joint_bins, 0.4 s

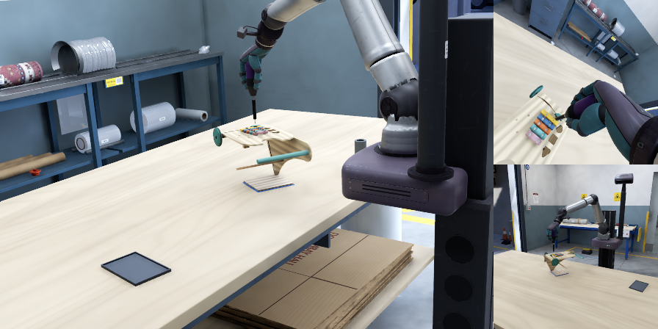R joints 17 32 -7 76 13 35 -13, 656 -213 309, 0 1 -100, 95 -30 0, 26, tips 15 25 124, 21 65 126, 4 66 125, -13 59 122, -28 61 109. Torso joints 676. Base. Camera -508 1315 622, 59 -75 -28, -80 -60 -6

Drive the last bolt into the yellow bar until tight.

128 129 129 133 129 122 127 29 128 128 129 128 128 128 128 128 128 128 128 128 128 128 128 128 128 128 128
